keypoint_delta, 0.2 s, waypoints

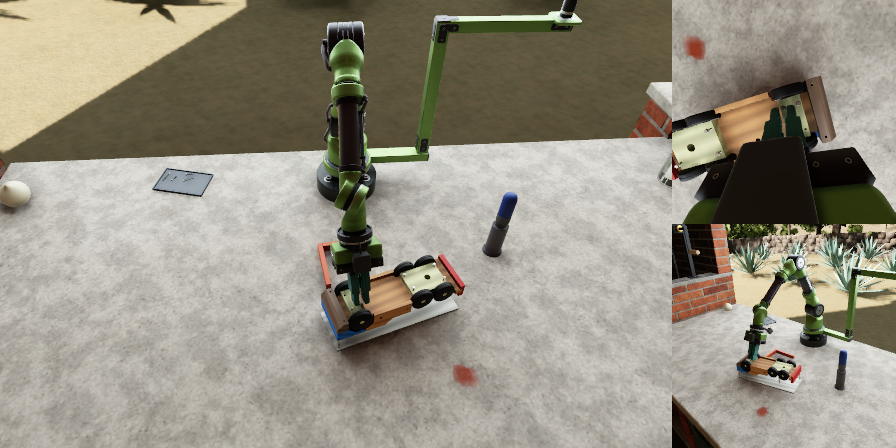R 55 816 590, 10 92 -39, -97 0 -25, 10. Camera 1685, 0 71 70, 100 -1 0

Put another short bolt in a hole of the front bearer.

R500498500
